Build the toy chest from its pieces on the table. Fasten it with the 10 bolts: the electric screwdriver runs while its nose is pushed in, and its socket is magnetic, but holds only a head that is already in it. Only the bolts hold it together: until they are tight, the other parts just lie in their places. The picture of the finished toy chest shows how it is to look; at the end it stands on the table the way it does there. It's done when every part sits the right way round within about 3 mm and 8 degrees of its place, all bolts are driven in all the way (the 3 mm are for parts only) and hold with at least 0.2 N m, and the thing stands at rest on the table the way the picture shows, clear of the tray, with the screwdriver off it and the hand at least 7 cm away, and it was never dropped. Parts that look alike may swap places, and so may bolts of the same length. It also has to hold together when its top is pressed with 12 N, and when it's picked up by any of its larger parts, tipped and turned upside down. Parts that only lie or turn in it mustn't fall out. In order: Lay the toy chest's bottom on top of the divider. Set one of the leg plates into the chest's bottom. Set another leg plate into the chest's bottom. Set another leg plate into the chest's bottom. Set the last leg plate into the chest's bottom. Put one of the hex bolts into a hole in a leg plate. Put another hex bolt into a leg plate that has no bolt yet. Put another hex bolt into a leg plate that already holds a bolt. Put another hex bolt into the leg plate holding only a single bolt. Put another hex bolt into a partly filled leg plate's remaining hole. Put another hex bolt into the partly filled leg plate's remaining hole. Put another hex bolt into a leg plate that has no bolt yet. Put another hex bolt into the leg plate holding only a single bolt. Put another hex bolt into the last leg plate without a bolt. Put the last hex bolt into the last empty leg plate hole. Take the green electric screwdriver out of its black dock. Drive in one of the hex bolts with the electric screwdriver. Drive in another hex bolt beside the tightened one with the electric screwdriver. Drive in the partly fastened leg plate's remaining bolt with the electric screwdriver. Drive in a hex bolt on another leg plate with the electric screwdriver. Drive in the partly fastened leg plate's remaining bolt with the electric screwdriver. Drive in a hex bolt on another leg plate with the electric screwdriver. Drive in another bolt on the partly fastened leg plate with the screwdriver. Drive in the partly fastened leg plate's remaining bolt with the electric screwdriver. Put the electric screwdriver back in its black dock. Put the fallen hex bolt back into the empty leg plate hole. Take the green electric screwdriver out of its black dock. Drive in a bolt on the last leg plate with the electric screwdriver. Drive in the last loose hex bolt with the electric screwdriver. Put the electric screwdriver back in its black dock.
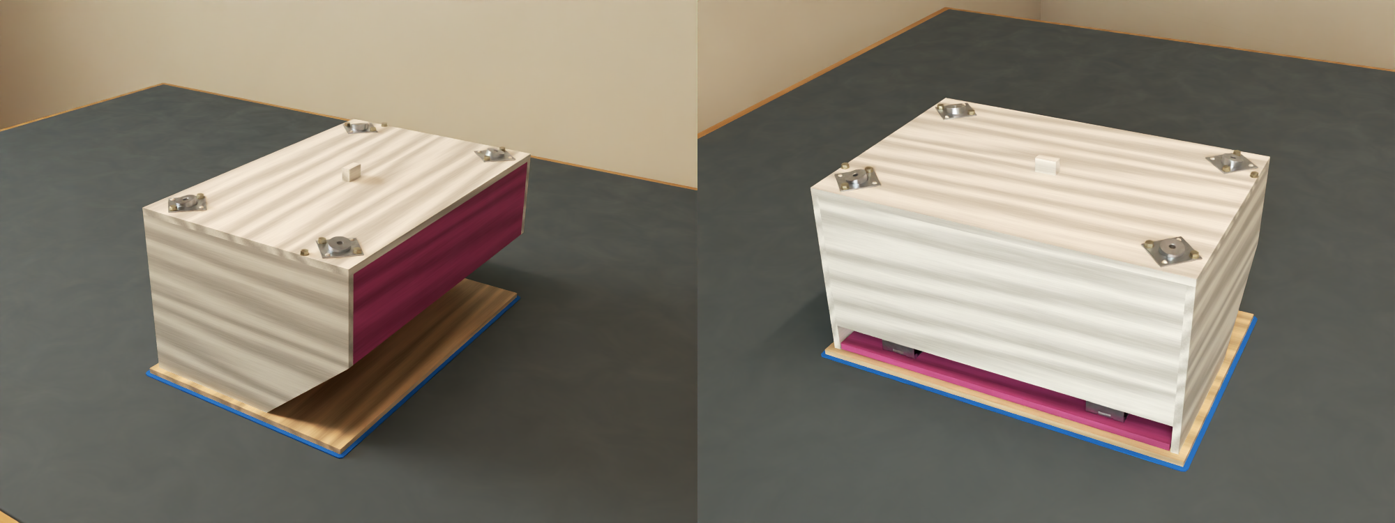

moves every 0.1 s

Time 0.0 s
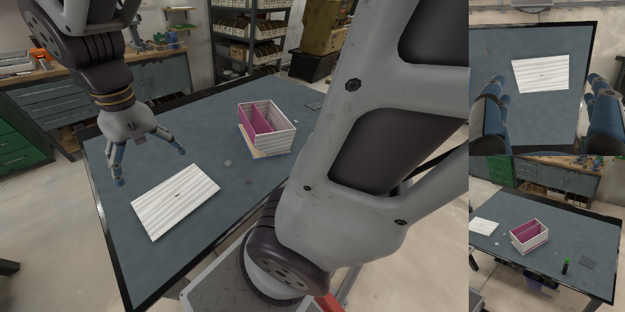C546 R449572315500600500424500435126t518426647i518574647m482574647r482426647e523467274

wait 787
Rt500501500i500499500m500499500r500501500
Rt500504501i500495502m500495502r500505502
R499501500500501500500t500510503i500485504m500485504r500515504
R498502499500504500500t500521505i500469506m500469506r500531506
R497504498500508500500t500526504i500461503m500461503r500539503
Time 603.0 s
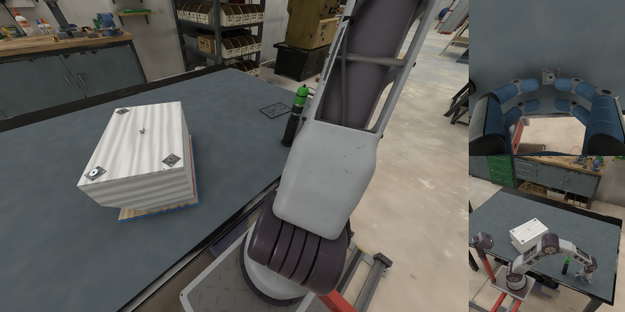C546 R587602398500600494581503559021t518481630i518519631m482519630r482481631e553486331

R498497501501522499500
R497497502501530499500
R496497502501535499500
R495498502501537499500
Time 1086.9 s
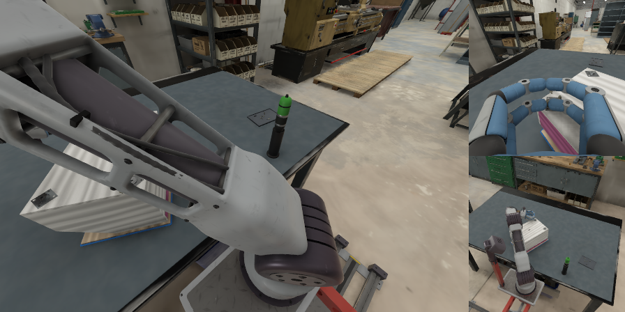C546 R393562352542524588590502457000t518493630i518506630m482509631r482492631e450504285

hold
hold
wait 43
R500501500
R500503500
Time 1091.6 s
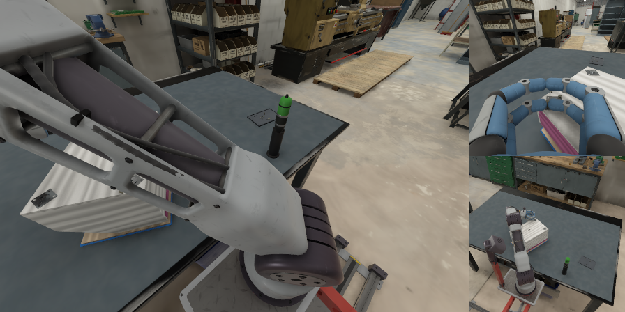C546 R393563352541525588590502457000t518493630i518506630m482509631r482492631e450503285

R500505500
R500504500e501505500
Rm500495498
Rr500504498
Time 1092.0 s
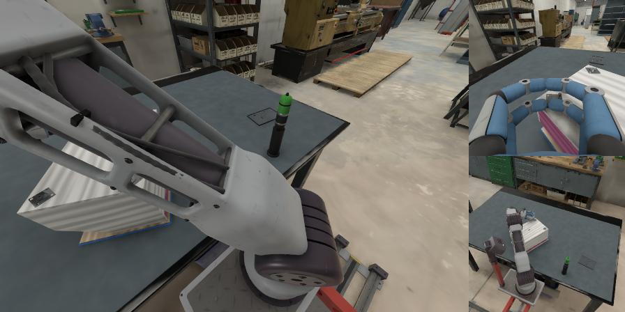C546 R393563352541525588590501457000t518493629i518505629m482509631r482492631e450504285

hold
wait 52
Rt500499500i500501500m500498498r500502498
Rt500496501i500505501m500501499r500498499
Rt500494501i500507501m500503499r500496499
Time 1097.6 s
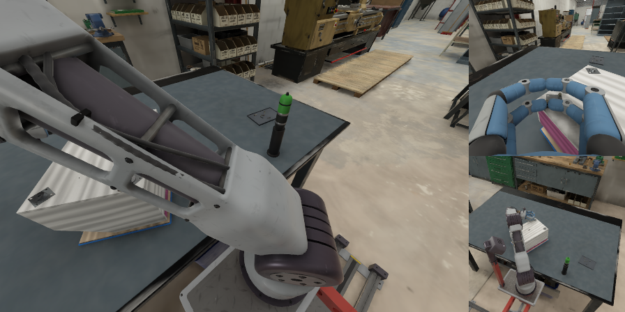C546 R393563352541525588590502457000t518492630i518506630m482509631r482492630e450503285

Ri500506501m500504500r500495500
hold
Rr500499500
Ri500501500
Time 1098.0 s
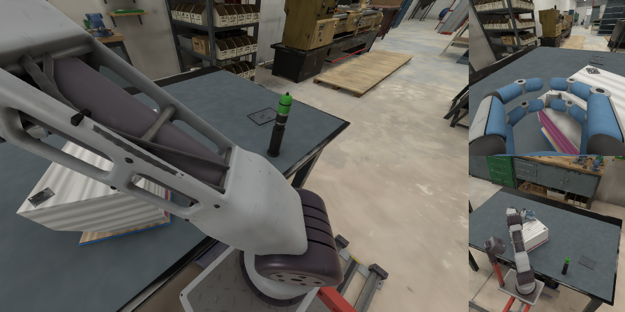C546 R393563352541525588590502457008t518487630i518512631m482513631r482487630e450503285

hold
hold
hold
hold
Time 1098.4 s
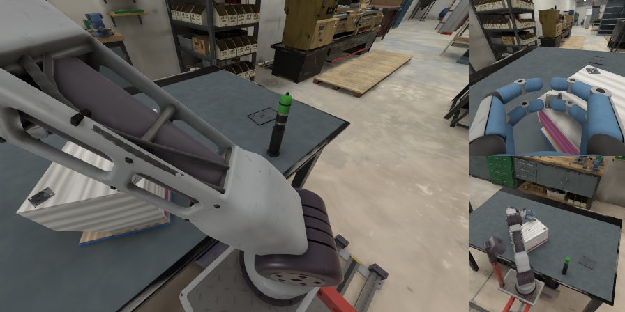C546 R393563352541525588590502457009t518487630i518512631m482513631r482488630e450503285

hold
hold
hold
hold
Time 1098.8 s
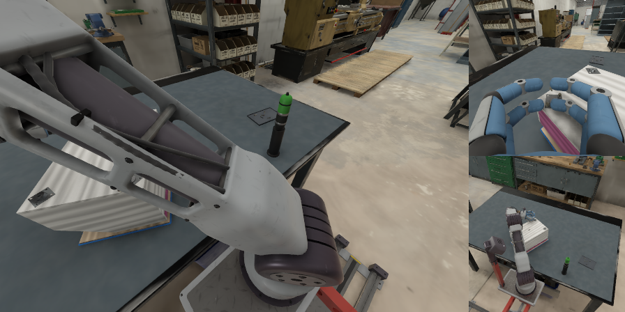C546 R393563352541525588590502457009t518487630i518512631m482513631r482488630e450503285

hold
hold
hold
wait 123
R500499500
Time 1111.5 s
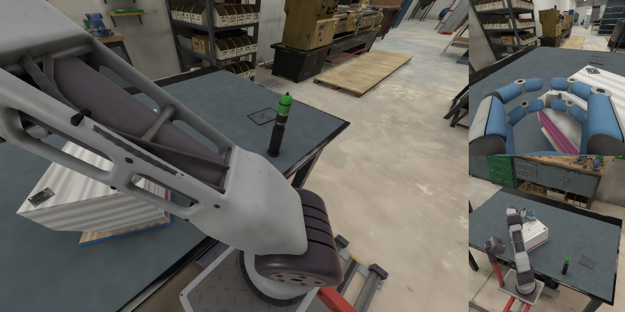C546 R393563352541525588590502457009t518487630i518512631m482513631r482488630e450503285

R500498500
R500495500
R500491500
R501486502500501501500
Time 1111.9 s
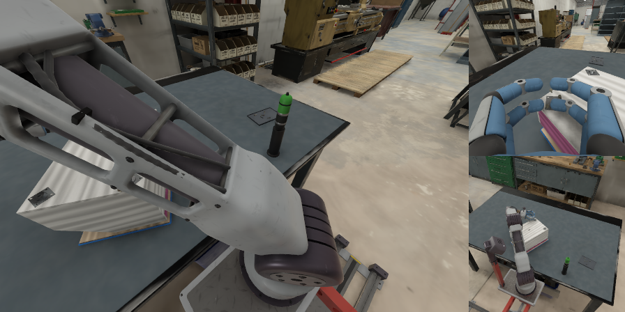C546 R393561352541525588590502457009t518487630i518512631m482513631r482488630e451503285

R503482506500503504500
R506480513501506509500
R511480521502510515500
R517484529504515521500t500501500m500499500
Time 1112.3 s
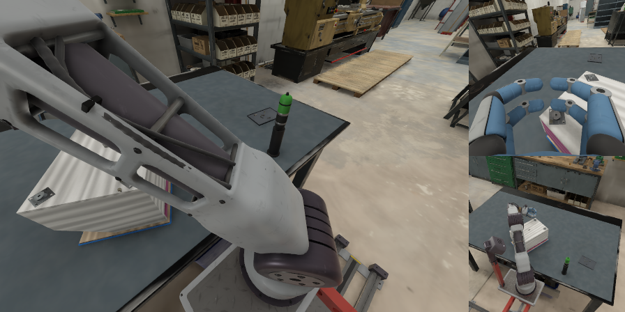C546 R395553356545529584586512450009t518487630i518512631m482513631r482488630e453500288

R522491534505519526500
R525498536506522528500
R528501536507523528500
R530505535508524527500
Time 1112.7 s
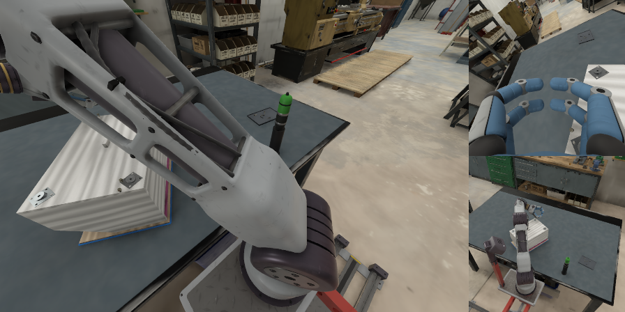C546 R405552370555542573557544431008t518488630i518512631m482512631r482488630e457499297

R532507533509524526500
R533510532509525526500
R534512531510526525500
R534514530510526524500i500499500r500501500
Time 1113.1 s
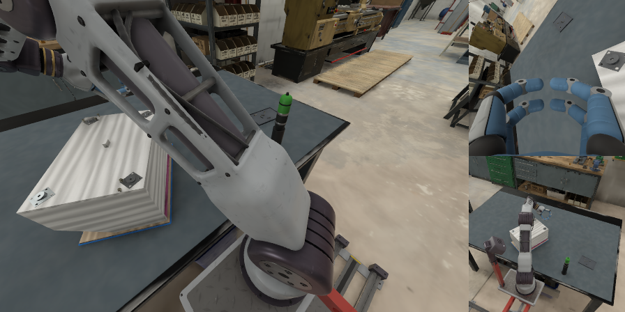C546 R419556383560555558511567426008t518488630i518512631m482512630r482488630e463497306

R534515527510527522500
R535514525511528522500
R535515525512528521500
R535514524512529520500
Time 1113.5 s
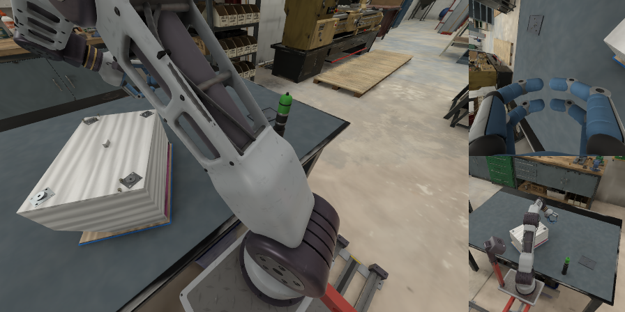C546 R432562393561566544463573442007t518488630i518512631m482512630r482488630e469496314

R535516524511529519500
R535516522512530518500
R535515520512530517500
R534515519512531516500
